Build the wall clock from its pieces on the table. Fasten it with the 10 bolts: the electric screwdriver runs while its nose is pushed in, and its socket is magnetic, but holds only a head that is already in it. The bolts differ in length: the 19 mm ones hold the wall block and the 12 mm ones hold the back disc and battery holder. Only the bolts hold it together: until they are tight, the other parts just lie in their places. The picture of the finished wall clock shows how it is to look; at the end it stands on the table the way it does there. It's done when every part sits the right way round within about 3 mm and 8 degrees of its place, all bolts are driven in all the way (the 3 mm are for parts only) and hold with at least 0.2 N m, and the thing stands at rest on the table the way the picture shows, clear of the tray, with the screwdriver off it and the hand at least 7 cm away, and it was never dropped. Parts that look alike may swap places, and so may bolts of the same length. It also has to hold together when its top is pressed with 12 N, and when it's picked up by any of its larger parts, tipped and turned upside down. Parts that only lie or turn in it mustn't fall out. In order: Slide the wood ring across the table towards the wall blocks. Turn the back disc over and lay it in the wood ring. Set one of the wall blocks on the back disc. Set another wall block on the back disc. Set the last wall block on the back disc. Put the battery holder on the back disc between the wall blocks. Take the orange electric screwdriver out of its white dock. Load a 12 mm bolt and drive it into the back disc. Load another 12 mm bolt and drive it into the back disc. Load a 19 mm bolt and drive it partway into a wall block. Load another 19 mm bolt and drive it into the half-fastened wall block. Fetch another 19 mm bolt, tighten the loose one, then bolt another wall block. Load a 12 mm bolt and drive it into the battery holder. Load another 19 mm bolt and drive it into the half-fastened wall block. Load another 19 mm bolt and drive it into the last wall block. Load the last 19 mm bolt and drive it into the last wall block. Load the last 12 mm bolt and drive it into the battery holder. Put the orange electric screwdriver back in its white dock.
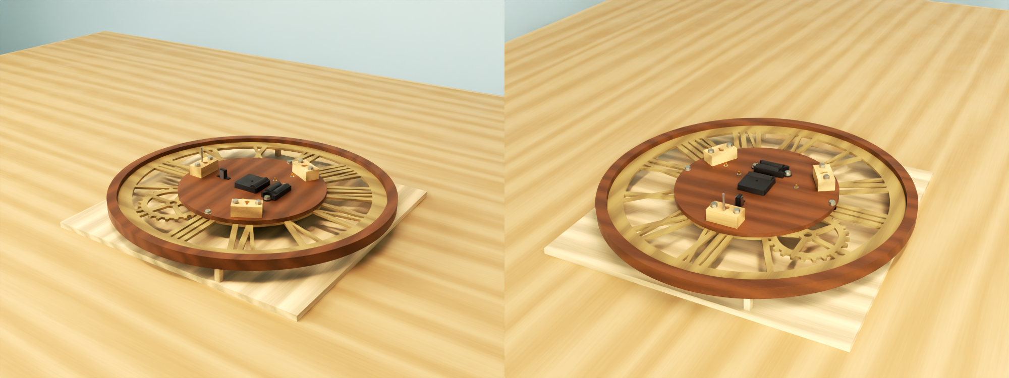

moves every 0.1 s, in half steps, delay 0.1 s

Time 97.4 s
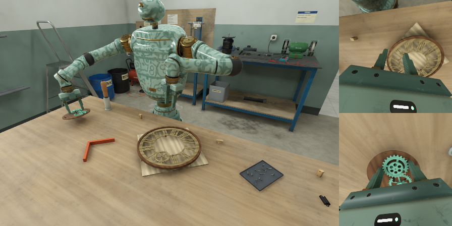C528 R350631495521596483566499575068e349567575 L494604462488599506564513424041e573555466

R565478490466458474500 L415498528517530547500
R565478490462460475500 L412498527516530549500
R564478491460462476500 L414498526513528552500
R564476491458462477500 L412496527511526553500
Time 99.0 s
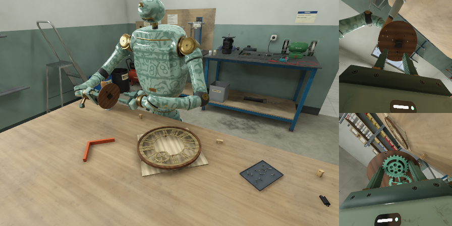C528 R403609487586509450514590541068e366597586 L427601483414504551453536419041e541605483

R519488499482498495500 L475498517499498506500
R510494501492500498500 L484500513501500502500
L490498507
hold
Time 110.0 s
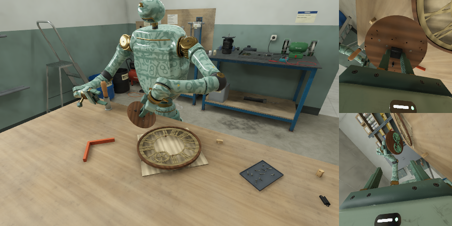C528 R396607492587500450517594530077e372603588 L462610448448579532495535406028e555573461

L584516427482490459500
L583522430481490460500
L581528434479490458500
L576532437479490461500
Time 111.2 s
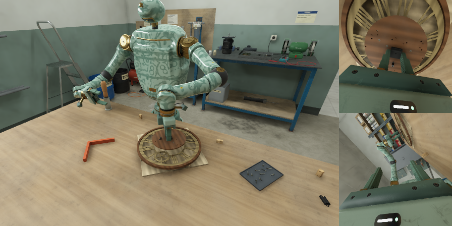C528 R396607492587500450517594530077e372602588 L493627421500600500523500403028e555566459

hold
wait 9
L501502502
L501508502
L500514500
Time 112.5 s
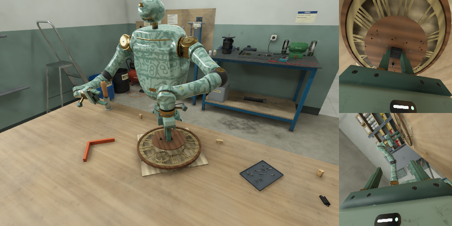C528 R396607492587500450517594530077e372602588 L494628421500600500523500403028e555567459

L498518501
L501520502
L502520499501500502500
L502518499
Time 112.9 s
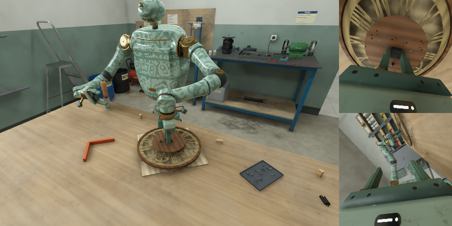C528 R396607492587500450517594530077e372602588 L494632421500600501523501403028e554569459

L502516499
L500510500
L500504500
hold
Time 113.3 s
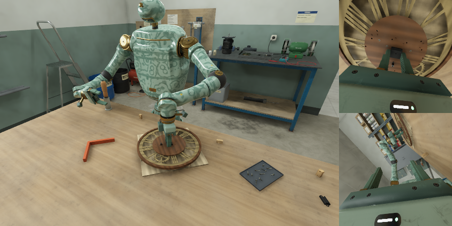C528 R396607492587500450517594530077e372602588 L494636421499600501523501403028e553570460

L501500502
hold
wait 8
L500500500500500500515
L500500500500500500507
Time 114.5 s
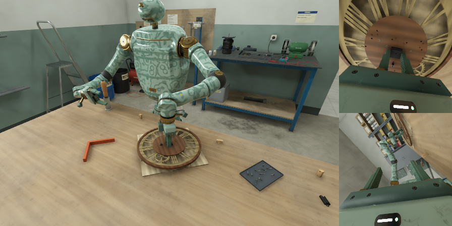C528 R396607492587500450517594530077e372602588 L494636421500600501523501403029e554570460

hold
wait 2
L500496500
L500490500
L502478499
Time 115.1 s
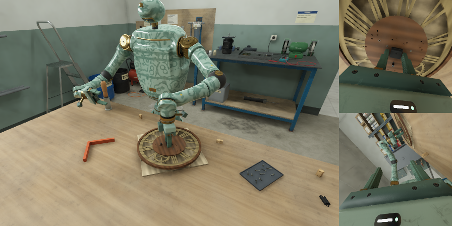C528 R396607492587500450517594530077e372602588 L494635421500600501523501403035e554570460

L502468499
L501462502
L503460501
L501466502
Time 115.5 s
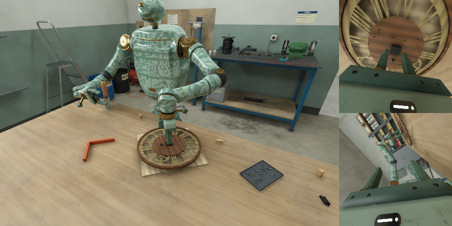C528 R396607492587500450517594530077e372602588 L494628421499600501523501403035e555566459

L501478502
L500488500
L500496500
hold
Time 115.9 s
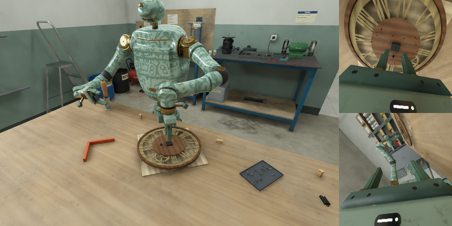C528 R396607492587500450517594530077e372602588 L494624421500600501523501403035e555565459

hold
hold
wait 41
R498496504503500505500 L501494502
R494490509508500512500 L503488501
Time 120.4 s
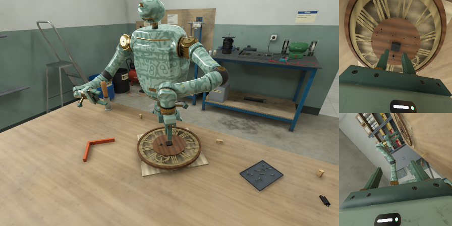C528 R396607492587502450515594531077e371602589 L494624421500600501523501403035e555565459

R487482516514500524500 L502482499
R479478523519500535500 L500476500
R474472529523500542500 L500472500
R470466534528500549500 L498472501497500499500
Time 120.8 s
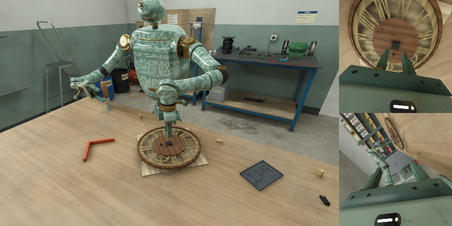C528 R392603497583529452493590544077e362592594 L494619421499600501523501403035e556563458

R467464537529500550500 L500476500
R467464537529500550500 L501482502
R467464537530498552500 L501490502
R464462536530498552500
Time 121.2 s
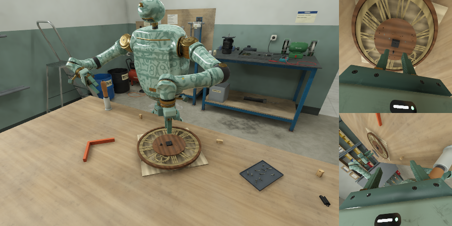C528 R386597504567564461466573560077e353578597 L494615421500600500523500403035e556561458

R462460537531500549500
R461460536531500549500
R460458537530498552500
R461456536529498550500
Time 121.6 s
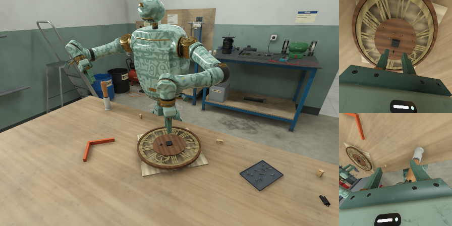C528 R376587512532593481442535574077e346560591 L494615421500600500523500403035e556561458

R466460532527500544500
R471466529524500539500
R480474521519498528500
R486484512512498518500
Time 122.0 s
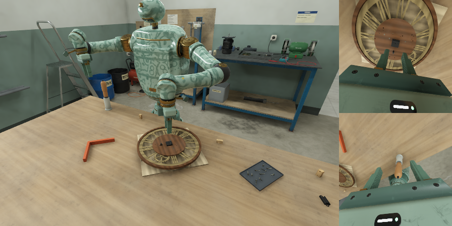C528 R370581518505600496437506577077e344551586 L494615421500600500523500403035e556561458

R494492506
hold
hold
hold
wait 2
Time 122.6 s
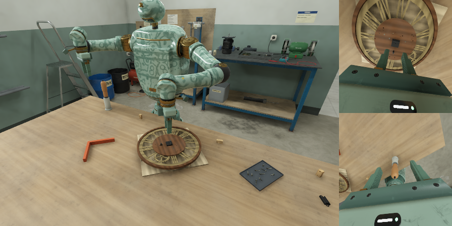C528 R368579519500600500436500577077e344547584 L494615421500600500523500403035e556561458

B500507500
B500518500
B500529500
B500539501
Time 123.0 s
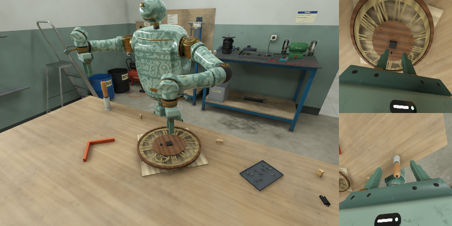C528 R374579516500600500436500577077e350547580 L500615417500600500523500403035e562561454

B500547501
B500552500
B500553500
B499551500
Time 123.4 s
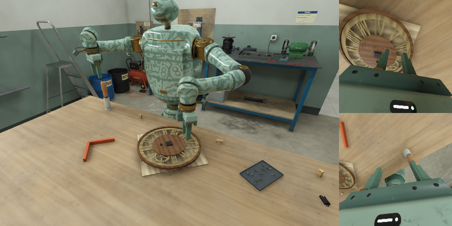C528 R391579506500600500436500577077e364547572 L517615408500600500523500403035e576561446

B499546501
B500538501
B500528500
B500516500
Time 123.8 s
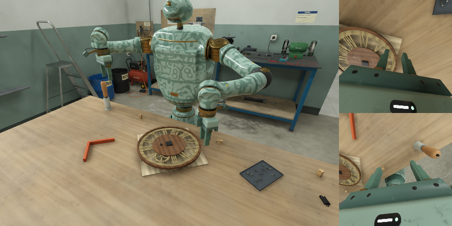C528 R408579497500600500436500577077e381547562 L533615399500600500523500403035e594561437

hold
hold
hold
hold
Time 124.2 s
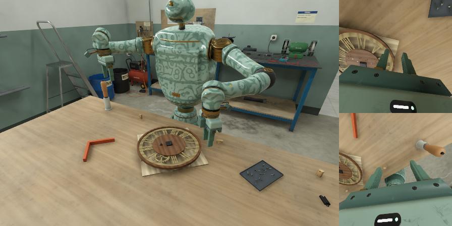C528 R409579496500600500436500577077e385547560 L535615398500600500523500403035e597561435

hold
hold
hold
R500500500
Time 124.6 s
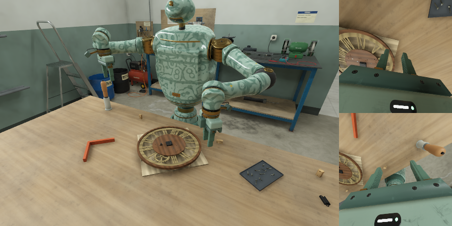C528 R409579496500600500436500577077e385547560 L535615398500600500523500403035e597561435

hold
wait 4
R506504501500500500485
R512512499500498500500
R523524499500496500500
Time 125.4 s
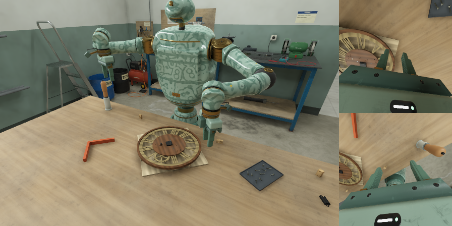C528 R410580496500600500436500577062e385548560 L535615398500600500523500403035e597561435

R538538499500492500500
R552552499500490500500
R563562497500488500500
R570568497500488500500
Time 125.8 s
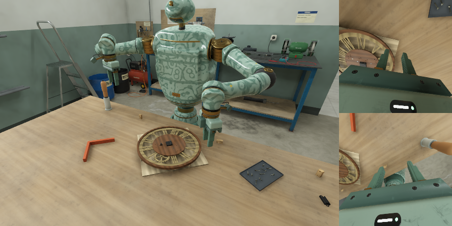C528 R419590495500600500431500572062e386554556 L535615398500600500523500403035e597561435

R571572498500488500500
R569572499500488500500
R568570501499488498500
R565570500499488498500e528566474
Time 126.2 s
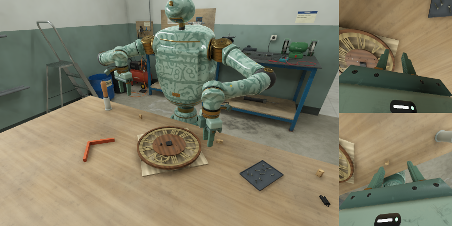C528 R432603494500600501425499567062e389563550 L535615398500600500523500403035e597561435

R562570499498488501500
R556566501498490501500
R544558502500490500500
R530548502500492500500
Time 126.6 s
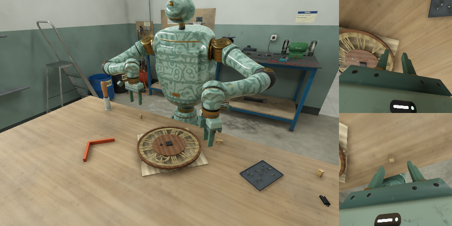C528 R447620494500600500419500559062e397579544 L535615398500600500523500403035e597561435

R517538501
R507526500
R501516502
R500508500
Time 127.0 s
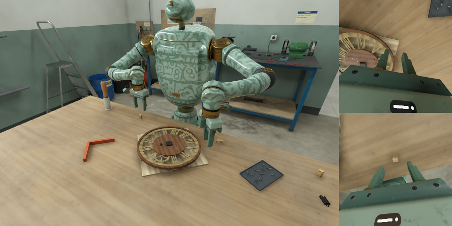C528 R450628494500600501418499557062e399583544 L535615398500600500523500403035e597561435

R500504500
hold
hold
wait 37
R498502501500500500468
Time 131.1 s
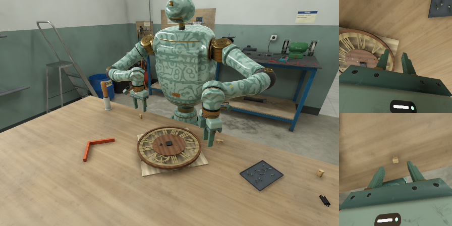C528 R450629494500600500418500557062e399584545 L535615398500600500523500403035e597561435

R498510501500502500500
R497520499500504500500e509518513
R497528499499506498500
R497530499499506498500
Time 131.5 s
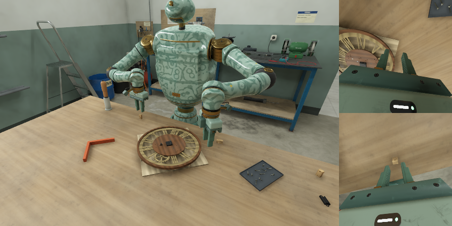C528 R449632494500600500419500559030e401587547 L535615398500600500523500403035e597561435

R497530499498504501500
R500526500498502501500
R500518500
R500508500
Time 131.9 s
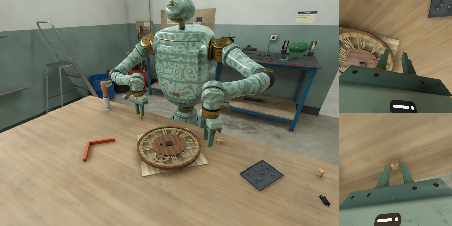C528 R449638494500600500421500561030e402590549 L535615398500600500523500403035e597561435

hold
hold
R500498500500500500470
hold
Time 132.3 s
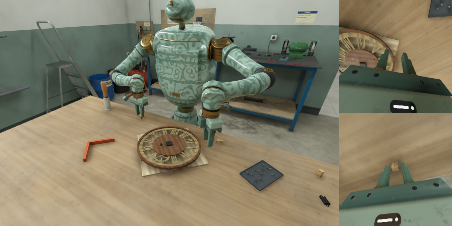C528 R449639494500600500421500561030e403590550 L535615398500600500523500403035e597561435

hold
R501500502
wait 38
R500498500 L498498504500500500494
R498492501 L492494513499502503500
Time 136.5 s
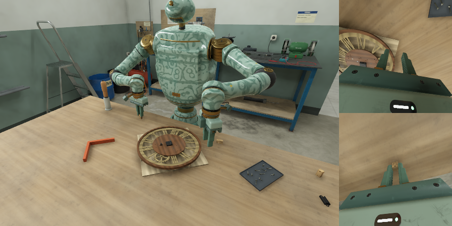C528 R449639494500600500421500561016e403590550 L535615398500600500523500403035e597561435

R502482499499502496500 L482486524501506504500
R508470494497508488500 L472476541500508507500
R514462486498518479500 L460470555499510510500
R524460474499526469500 L451464567499512510500
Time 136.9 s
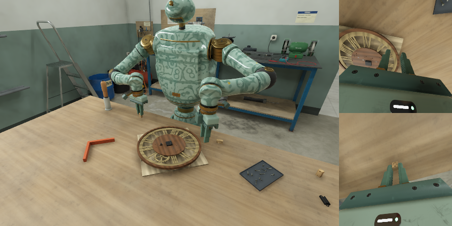C528 R450634493506600498424506564016e401588549 L530612404496600500518500402029e598560435

R535460462499530462500 L445462573501514512500
R543460452501534458500e511512488 L443462574501516512500
R548460449503536455500 L443462574499514513500
R549460448505534453500 L443460574499514513500
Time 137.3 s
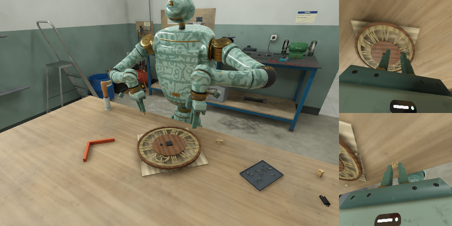C528 R457627485529596495442522578016e402588548 L520605418488599500509501400029e596559434

R549460448509532453500 L443458574499514513500
R548460446512532453500 L443458574499514513500
R548460446514530452500 L443460574499514513500
R547458447516528451500 L442460575499514513500
